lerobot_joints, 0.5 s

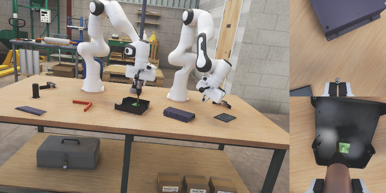R joints 32 7 18 135 -3 38 65, 384 30 177, -1 0 -100, -23 -97 0, 37. L joints -4 1 -17 153 25 41 85, 417 473 122, -8 -32 -94, -78 -58 26, 2. Camera 1781 46 527, -95 2 -30, -1 99 10
{"right_j1.pos": 31.6, "right_j2.pos": 7.4, "right_j3.pos": 18.5, "right_j4.pos": 135.2, "right_j5.pos": -2.8, "right_j6.pos": 38.3, "right_j7.pos": 65.4, "right_grip.pos": 46, "left_j1.pos": -4.5, "left_j2.pos": 0.9, "left_j3.pos": -17.4, "left_j4.pos": 152.6, "left_j5.pos": 24.9, "left_j6.pos": 40.9, "left_j7.pos": 85.5, "left_grip.pos": 3}

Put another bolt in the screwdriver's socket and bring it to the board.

{"right_j1.pos": 31.7, "right_j2.pos": 7.6, "right_j3.pos": 18.4, "right_j4.pos": 135.6, "right_j5.pos": -3.2, "right_j6.pos": 37.3, "right_j7.pos": 65.8, "right_grip.pos": 34, "left_j1.pos": 1.5, "left_j2.pos": -3.5, "left_j3.pos": -11.6, "left_j4.pos": 151.6, "left_j5.pos": 35.2, "left_j6.pos": 50.1, "left_j7.pos": 66.3, "left_grip.pos": 6}
